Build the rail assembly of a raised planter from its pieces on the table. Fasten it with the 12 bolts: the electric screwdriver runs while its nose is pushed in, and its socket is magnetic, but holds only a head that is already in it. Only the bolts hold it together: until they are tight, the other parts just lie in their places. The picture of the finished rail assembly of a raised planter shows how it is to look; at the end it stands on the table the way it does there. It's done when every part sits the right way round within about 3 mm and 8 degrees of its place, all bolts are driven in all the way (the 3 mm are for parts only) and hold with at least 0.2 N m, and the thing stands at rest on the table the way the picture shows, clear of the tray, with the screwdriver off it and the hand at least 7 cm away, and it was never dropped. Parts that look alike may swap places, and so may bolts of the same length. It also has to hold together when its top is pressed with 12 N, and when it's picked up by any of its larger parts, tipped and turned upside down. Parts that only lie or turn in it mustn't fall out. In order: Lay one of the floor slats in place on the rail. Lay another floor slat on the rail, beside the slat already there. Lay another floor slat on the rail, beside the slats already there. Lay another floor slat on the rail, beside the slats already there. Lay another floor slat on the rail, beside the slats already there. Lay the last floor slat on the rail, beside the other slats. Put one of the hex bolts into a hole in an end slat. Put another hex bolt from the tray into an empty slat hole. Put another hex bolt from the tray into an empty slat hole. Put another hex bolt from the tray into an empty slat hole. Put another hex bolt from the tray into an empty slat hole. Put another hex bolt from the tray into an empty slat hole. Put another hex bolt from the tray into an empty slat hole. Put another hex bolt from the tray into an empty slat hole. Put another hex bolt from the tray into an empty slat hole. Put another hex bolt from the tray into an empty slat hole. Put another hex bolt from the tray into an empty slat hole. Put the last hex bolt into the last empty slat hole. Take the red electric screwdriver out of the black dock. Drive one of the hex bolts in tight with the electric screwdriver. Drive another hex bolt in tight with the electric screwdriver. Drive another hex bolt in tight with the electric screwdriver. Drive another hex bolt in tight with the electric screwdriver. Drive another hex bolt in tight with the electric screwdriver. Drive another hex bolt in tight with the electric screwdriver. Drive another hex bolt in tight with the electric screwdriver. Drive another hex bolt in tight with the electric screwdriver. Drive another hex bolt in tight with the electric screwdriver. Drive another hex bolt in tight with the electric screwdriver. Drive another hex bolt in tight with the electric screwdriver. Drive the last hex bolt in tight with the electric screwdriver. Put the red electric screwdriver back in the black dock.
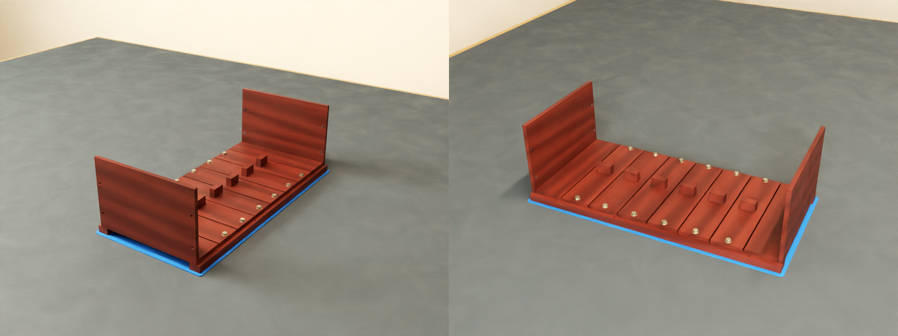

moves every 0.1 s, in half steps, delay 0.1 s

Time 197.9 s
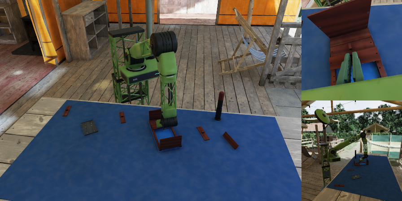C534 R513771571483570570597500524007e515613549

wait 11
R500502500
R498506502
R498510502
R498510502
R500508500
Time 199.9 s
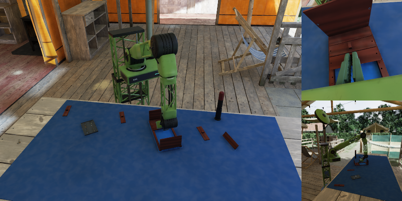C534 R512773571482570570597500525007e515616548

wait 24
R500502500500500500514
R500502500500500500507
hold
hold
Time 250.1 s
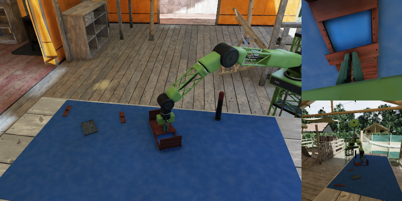C534 R517772550500600498403500474007e609649585

R498508500
hold
hold
hold
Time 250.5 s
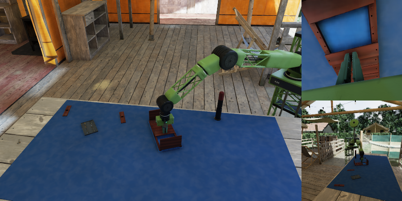C534 R516774550500600498403500476007e608650585

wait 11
R500502500
R500506498
R500510498
R500510500
R500508500
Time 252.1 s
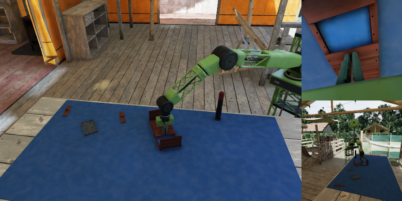C534 R516776549500600498403500476007e608652585

R500504500
R500504500
hold
hold
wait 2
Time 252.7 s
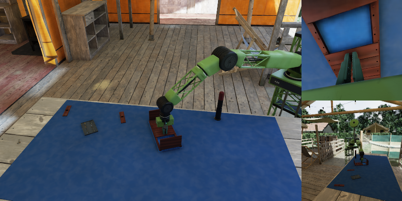C534 R516776549500600499403500476007e608652585

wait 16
R500502500500500502514
R500502500500500502507
hold
hold
hold
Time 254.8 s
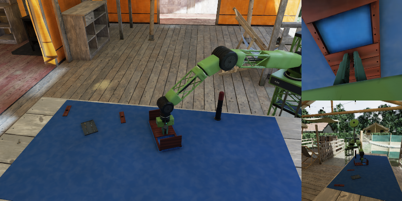C534 R517776549500600498403499476014e608652585

R500494500
R502486500
R502480500
R500478500
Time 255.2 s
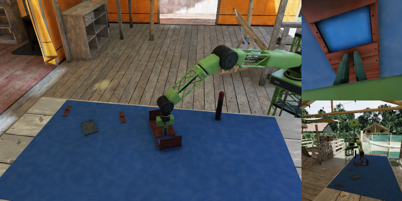C534 R517774550499600498403499476014e609649585

R500466500
R500448498500500500508
R500426498
R498418498
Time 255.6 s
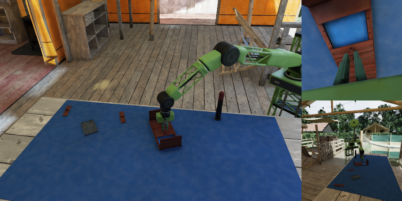C534 R517760549499600498403499476022e611642585

R496416497
R498426498
R500446500
R502468500
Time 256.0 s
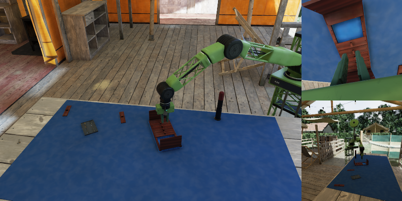C534 R516747549499600498403499476022e613632586

R502486500
hold
hold
hold
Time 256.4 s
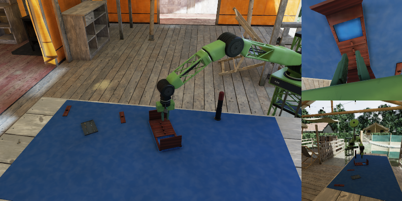C534 R517745549499600498403499476022e614631586

hold
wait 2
B504495497
B512487492
B522477486
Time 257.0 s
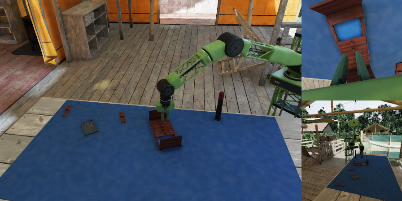C534 R515745551499600499403499477022e610631589

B530469480
R498500502500500498500 B537463476
B541459474
B544457473
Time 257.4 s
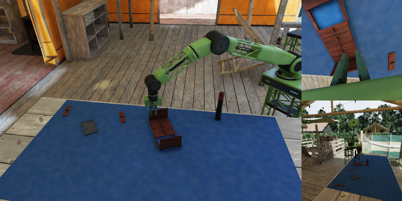C534 R485745574500600499401500484022e585632604

B545459472
R500500498 B543462473
B539467477
B532475481
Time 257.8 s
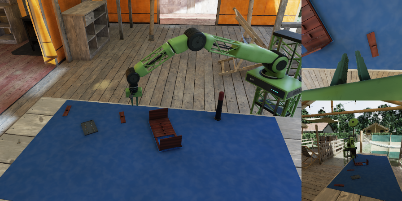C534 R457745597500600499400500491022e556632621

B523482486
B513490492
hold
hold
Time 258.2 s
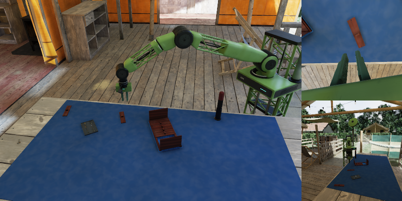C534 R444745609500600499400500495022e546632628

hold
hold
hold
hold
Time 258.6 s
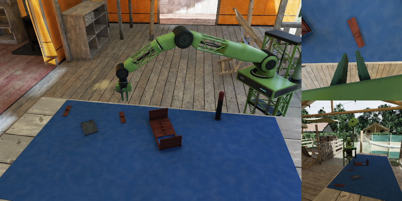C534 R444745609500600499400500495022e547632627

hold
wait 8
R500498500500496500500
R500496498500490500500
R499496496500480500500
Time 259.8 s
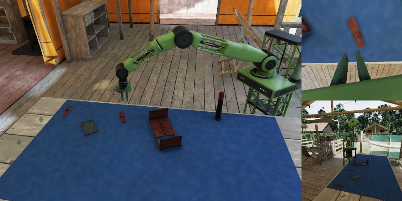C534 R444745609500600499400500492022e547631627

R497500495500470500500
R493506495500458500500
R491508493500450500500
R491512493500446500500
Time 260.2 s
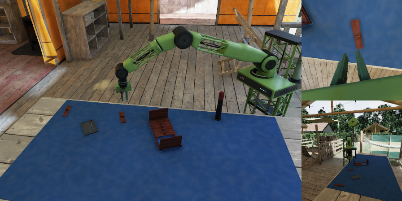C534 R443745607500600499407500462022e546634627

R493514493500446500500
R493518491500446500500
R491518489500446500500
R491520489500444500500
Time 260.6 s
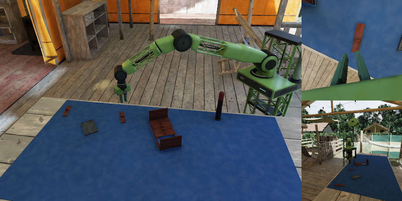C534 R441749605501600499431500428022e545639625

R491522491500444500500
R493526491500446500500
R491530493500446502500
R491528493500446502500
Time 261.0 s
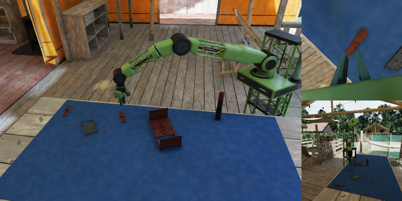C534 R440754602501600500466500406022e543645624

R493530493500446500500
R493534493500448500500
R493534493500454500500
R495532495500462500500
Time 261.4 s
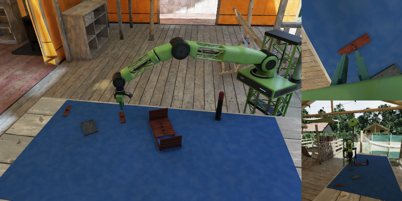C534 R438760601501600500501500400022e541652623

R495534495500470500500
R495526495500478500500
R499520496500486500500
R500514498
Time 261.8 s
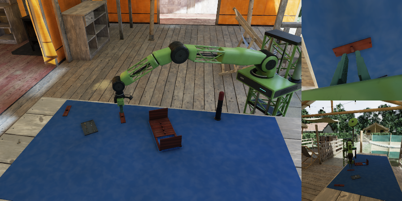C534 R438767600501600500521500402022e540658622

R500504500500498502500
hold
hold
hold
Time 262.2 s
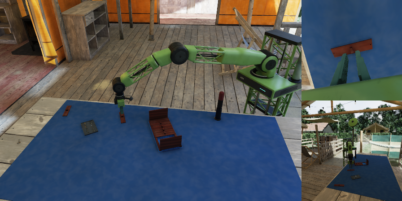C534 R438768600500600500523500403022e540657622

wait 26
R500506500
R498516502
R498526502
R500530502
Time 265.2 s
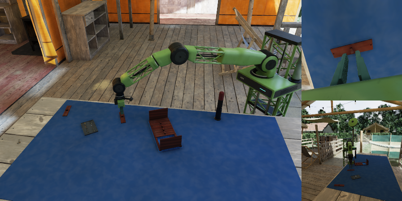C534 R437771600501600500523500403022e540660622

R500526500
R500524500
R500522500
R498516500
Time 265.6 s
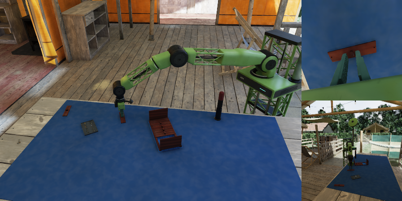C534 R437777600501600500523500403022e539664622

R498510500
R500508500500500500478
hold
hold
